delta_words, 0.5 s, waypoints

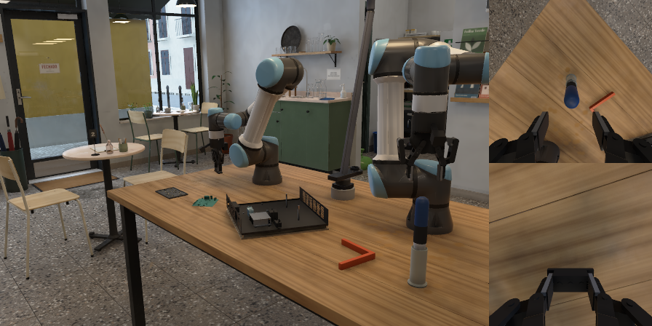R -152 498 2119, 0 100 2, -38 -2 93, 44. L 433 268 1006, 0 100 0, -99 0 14, 60. Camera 567, -1 22 97, 100 3 0

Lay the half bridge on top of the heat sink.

R right 45 up 12 near 182 tipnear 1 cw 2 close 11 L right 0 tipaway 0
